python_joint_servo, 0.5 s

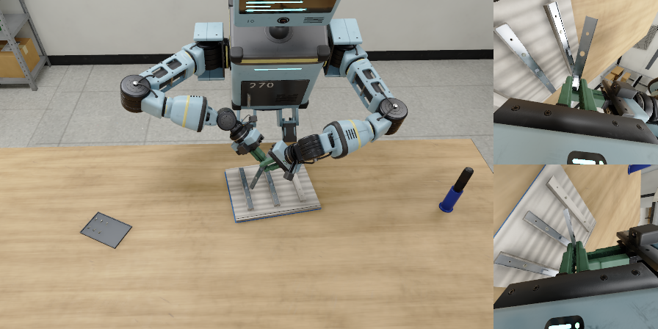R joints 121 49 -111 136 -132 36 -49, 409 -58 886, 30 64 -71, 30 64 71, 4. L joints 107 23 -87 94 114 -59 35, 445 -58 897, -30 -64 -71, -31 -64 70, 14. Torso joints 388. Base. Camera 1347 -165 1871, -68 3 -73, 4 100 0
right.servo_j([2.104, 0.855, -1.939, 2.368, -2.297, 0.637, -0.860])
right.gripper.move(0.004)
left.servo_j([1.863, 0.402, -1.523, 1.641, 1.993, -1.027, 0.615])
left.gripper.move(0.014)
torso.move(0.388)
base.move(0.000, 0.000, 0.000)

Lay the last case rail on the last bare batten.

right.servo_j([2.112, 0.856, -1.937, 2.371, -2.291, 0.639, -0.861])
right.gripper.move(0.000)
left.servo_j([1.878, 0.399, -1.547, 1.642, 2.011, -1.000, 0.604])
left.gripper.move(0.000)
torso.move(0.386)
